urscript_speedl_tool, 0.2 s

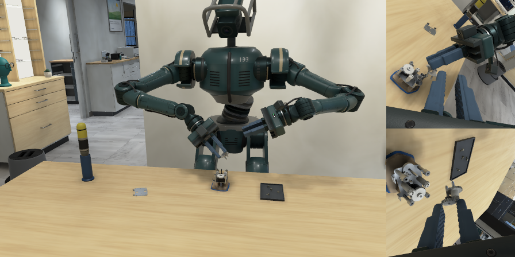R 88 404 1061, 61 61 -50, 77 -62 17, 18. L 179 330 1071, -92 38 10, -10 -47 88, 15. Base. Camera 530, -1 28 96, 100 3 0

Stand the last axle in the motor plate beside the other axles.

speedl(in_tool([-0.002, -0.013, 0.022, 0.27, 0.02, -1.18]), a=5) # right
rq_move(254) # right
speedl(in_tool([0.000, 0.000, 0.000, 0.00, 0.00, 0.00]), a=5) # left
rq_move(221) # left
set_base([0.000, 0.000, 0.00])
